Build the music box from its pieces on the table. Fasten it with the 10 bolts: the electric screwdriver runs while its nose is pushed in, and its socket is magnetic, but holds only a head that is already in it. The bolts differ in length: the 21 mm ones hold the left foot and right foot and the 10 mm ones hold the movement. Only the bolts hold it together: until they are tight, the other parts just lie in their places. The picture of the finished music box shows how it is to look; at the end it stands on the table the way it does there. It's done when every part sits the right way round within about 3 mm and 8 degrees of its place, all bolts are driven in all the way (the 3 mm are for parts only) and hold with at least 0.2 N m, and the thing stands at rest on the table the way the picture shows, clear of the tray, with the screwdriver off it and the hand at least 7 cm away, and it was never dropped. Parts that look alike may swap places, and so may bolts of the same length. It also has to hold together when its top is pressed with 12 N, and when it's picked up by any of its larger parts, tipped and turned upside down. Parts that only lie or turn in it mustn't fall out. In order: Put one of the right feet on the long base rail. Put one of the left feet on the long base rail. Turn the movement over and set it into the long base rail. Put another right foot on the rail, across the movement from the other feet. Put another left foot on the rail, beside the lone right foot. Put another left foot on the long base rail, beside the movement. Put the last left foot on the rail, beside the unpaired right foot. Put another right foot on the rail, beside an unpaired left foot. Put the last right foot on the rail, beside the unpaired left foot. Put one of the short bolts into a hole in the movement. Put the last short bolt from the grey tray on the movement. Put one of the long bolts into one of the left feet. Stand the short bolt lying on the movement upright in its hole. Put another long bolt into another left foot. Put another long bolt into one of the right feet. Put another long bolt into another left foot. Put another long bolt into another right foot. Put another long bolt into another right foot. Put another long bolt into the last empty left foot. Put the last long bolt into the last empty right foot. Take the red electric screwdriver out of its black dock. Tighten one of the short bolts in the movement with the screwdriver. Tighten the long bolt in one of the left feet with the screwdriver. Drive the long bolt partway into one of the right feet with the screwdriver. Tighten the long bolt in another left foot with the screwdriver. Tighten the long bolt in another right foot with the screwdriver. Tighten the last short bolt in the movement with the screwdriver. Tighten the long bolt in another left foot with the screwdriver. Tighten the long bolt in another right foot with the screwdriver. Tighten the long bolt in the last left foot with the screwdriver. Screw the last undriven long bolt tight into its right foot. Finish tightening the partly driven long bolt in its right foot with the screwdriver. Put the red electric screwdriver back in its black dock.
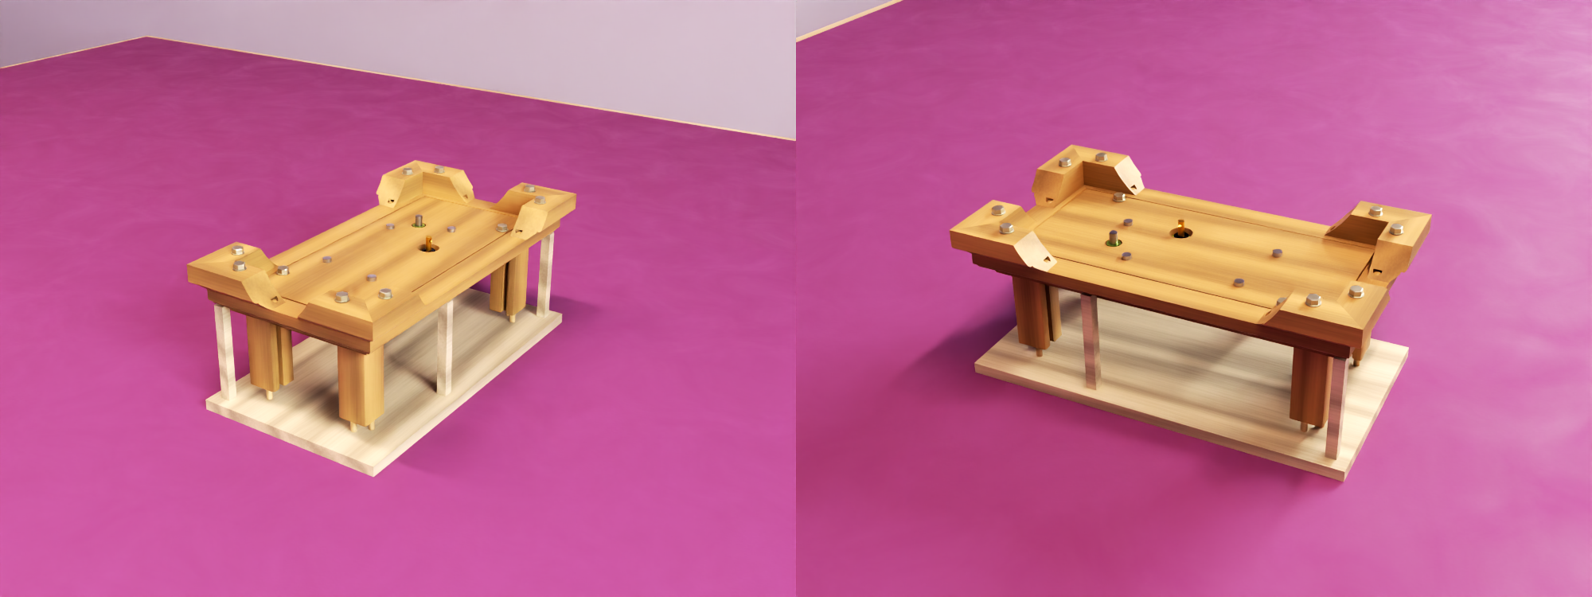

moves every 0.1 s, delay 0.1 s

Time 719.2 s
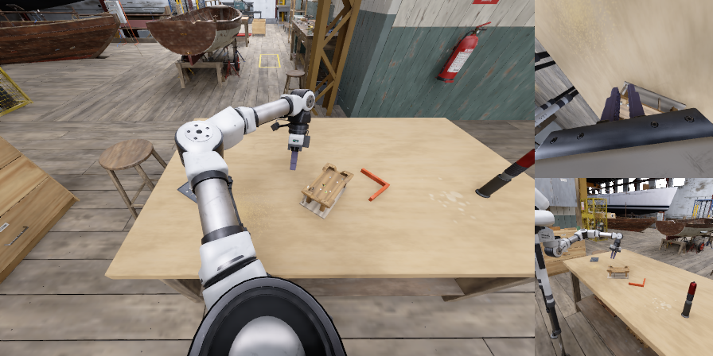C546 R521615368493593464519537591015e463557323 E500546

R446501499497488514500
R446501499497488514500
R448503499498488514500
R450505500498488514500
R451507499498488515500e497488495
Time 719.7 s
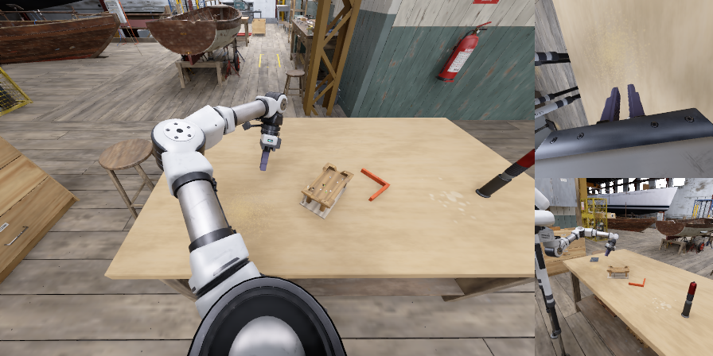C547 R493616368480588456487542590015e456554318 E500546

R451508499499489515500
R450509498500489515500
R448511499500489515500
R449511499500490516500
R451510498500490516500
